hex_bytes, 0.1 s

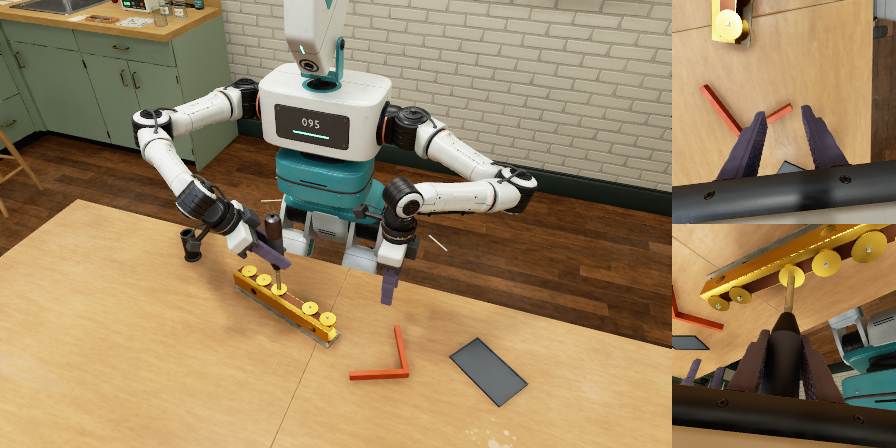R -113 726 753, 58 79 21, -33 0 94, 37. L 135 751 675, 0 100 0, 34 0 94, 45. Base. Camera 895, 1 64 77, 100 -2 0

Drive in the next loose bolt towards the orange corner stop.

7E68017E3800800800CA5800800800800800800A61800800800
